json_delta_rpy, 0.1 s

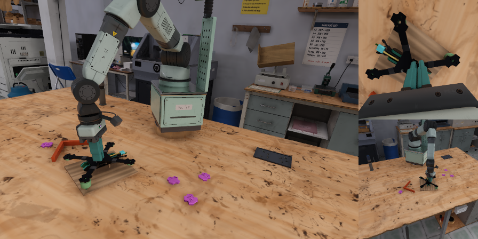R 346 308 833, -9 4 -100, 33 95 0, 6. Camera 286 953 1220, -29 -88 -37, -96 29 7

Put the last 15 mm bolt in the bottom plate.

{"arm": {"position": {"x": -0.9, "y": 0.8, "z": -1.2}, "rotation": {"roll": -0.7, "pitch": -2.4, "yaw": 0.1}, "grip": 0.00}}
